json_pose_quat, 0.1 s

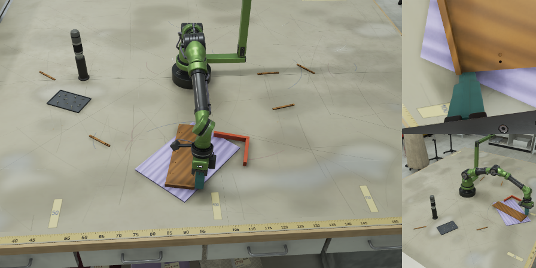R 620 -10 20, 19 -5 -98, -96 18 -20, 0. Camera 1506 -97 1079, -73 7 -68, 8 100 2
{"arm": {"position": [0.620, -0.010, 0.020], "rotation": [0.058, -0.634, 0.767, -0.081], "gripper": 0.000}}

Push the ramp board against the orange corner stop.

{"arm": {"position": [0.619, -0.012, 0.020]}}
